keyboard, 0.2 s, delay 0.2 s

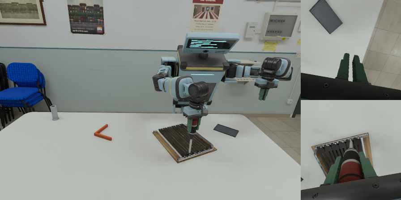R 227 463 755, 0 100 1, -91 0 -41, 37. L 692 379 982, 0 100 0, 100 0 2, 9. Base. Camera 654, 1 38 92, 100 -2 0

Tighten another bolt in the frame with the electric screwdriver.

R> d1 f4 s2 x10
